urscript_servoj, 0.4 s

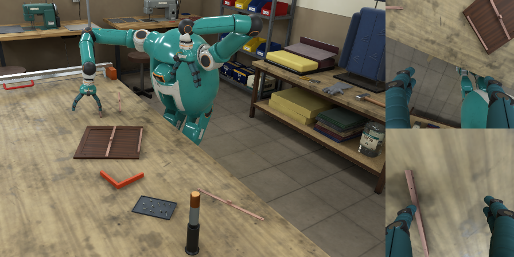R joints 78 85 -78 120 73 -69 93, 431 -327 37, 12 -8 -99, 82 -55 14, 126, tips 0 -74 145, 12 73 146, -12 73 147. L joints 20 131 22 121 -46 85 -47, 330 290 339, 0 0 -100, 0 -100 0, 126, tips 0 75 145, 12 -74 147, -12 -74 147. Torso joints 435. Base. Camera 1532 1218 890, -72 -52 -47, -61 79 5
servoj([1.3653, 1.4754, -1.3581, 2.0901, 1.2667, -1.1960, 1.6190]) # right
rq_move(0) # right
set_thumb([0.000, -0.074, 0.145]) # right
set_index([0.012, 0.073, 0.146]) # right
set_middle([-0.012, 0.073, 0.147]) # right
servoj([0.3443, 2.2888, 0.3839, 2.1191, -0.7943, 1.4782, -0.8182]) # left
rq_move(0) # left
set_thumb([0.000, 0.075, 0.145]) # left
set_index([0.012, -0.074, 0.147]) # left
set_middle([-0.012, -0.074, 0.147]) # left
set_torso([0.435])
set_base([0.000, 0.000, 0.0000])

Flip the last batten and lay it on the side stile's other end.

servoj([1.3584, 1.4686, -1.3609, 2.0855, 1.2575, -1.1908, 1.6228]) # right
set_middle([-0.012, 0.072, 0.147]) # right
